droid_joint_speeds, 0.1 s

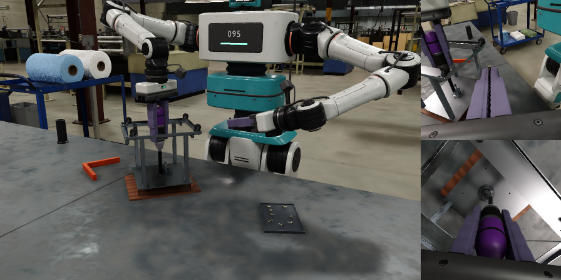R joints 106 25 -115 101 -78 70 -14, 444 -99 159, 0 0 -100, 99 -10 0, 33. L joints 58 65 -84 103 -24 61 -103, 343 100 204, -24 -94 -24, -97 25 0, 2. Torso joints 378. Base. Camera 1268 562 459, -83 -48 -29, -50 86 0

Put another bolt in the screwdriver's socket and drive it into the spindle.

[0.00, 0.00, 0.00, 0.00, 0.00, 0.00, 0.00, 0.82, 0.00, 0.00, 0.00, 0.00, 0.00, 0.00, 0.00, 1.00, 0.000, 0.000, 0.000, 0.00]
